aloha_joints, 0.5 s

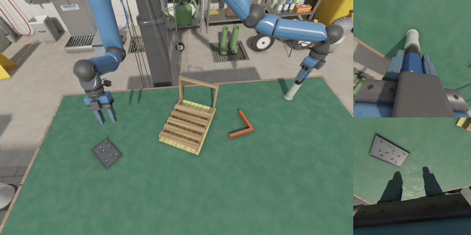R joints 14 4 118 5 -102 0, 497 -300 207, 34 0 -94, 20 98 8, 44. L joints 51 44 47 0 -92 -32, 457 680 159, -1 0 -100, 32 -95 0, 40. Torso joints 740. Base. Camera 986 -70 802, -57 8 -81, 23 97 -6
[0.885, 0.772, 0.825, 0.001, -1.597, -0.556, 0.43, 0.243, 0.061, 2.054, 0.082, -1.772, 0.008, 0.47, 0.740, 0.000, 0.000, 0.000]

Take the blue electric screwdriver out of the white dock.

[0.885, 0.777, 1.023, 0.000, -1.801, -0.556, 0.26, 0.245, 0.061, 2.054, 0.083, -1.772, 0.007, 0.47, 0.740, 0.000, 0.000, 0.000]
